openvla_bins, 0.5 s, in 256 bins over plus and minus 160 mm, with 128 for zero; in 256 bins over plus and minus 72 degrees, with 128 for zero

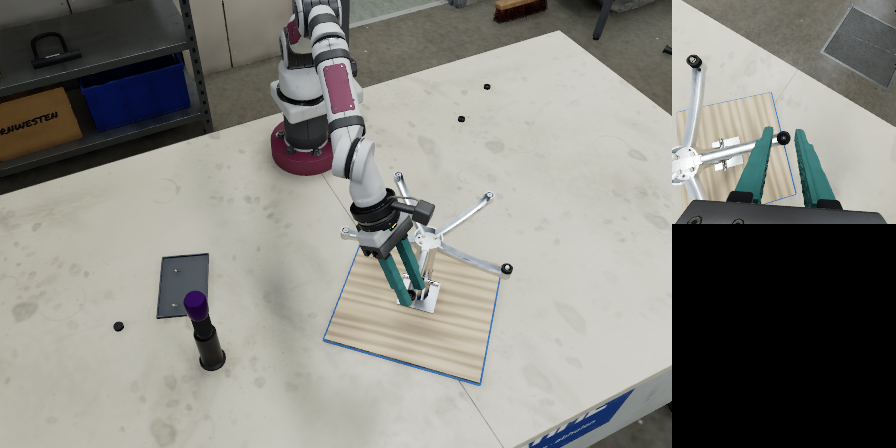R 117 104 969, 38 80 46, -60 60 -53, 27. Camera 1014, 0 -66 -75

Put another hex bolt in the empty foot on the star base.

110 116 128 124 112 117 87
